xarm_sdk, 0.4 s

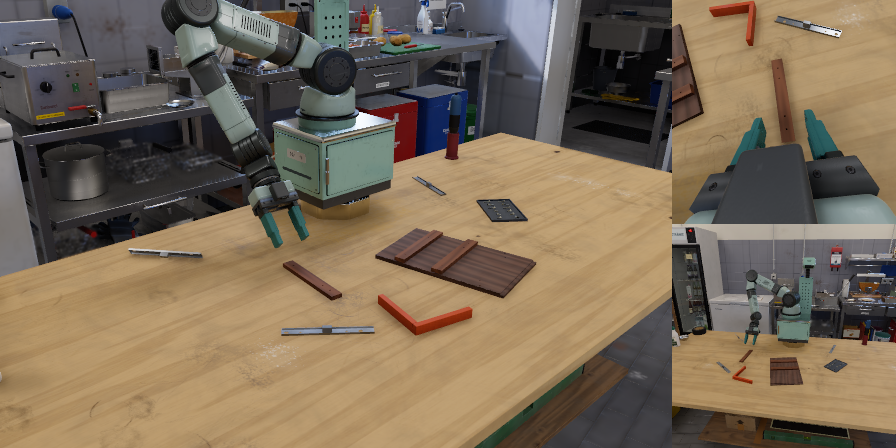R 215 -319 77, 69 -6 -72, -8 -100 1, 57. Camera 1220 -1066 647, -69 60 -40, 66 75 0
arm.set_servo_cartesian([215.4, -319.0, 77.4, 179.6, -43.6, -4.2])
arm.set_gripper_position(513)

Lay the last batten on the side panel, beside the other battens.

arm.set_servo_cartesian([246.2, -330.4, 50.2, 179.7, -40.3, -4.3])
arm.set_gripper_position(542)
